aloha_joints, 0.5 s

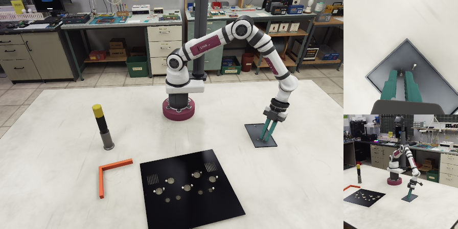R joints -66 53 87 -37 57 112, 237 367 21, 20 -21 -96, -72 -69 0, 11. Camera 883 -28 675, -78 -1 -62, 2 100 -3
[-1.151, 0.919, 1.521, -0.643, 0.997, 1.963, 0.14]

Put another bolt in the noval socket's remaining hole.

[-1.149, 0.933, 1.523, -0.643, 0.979, 1.976, 0.01]
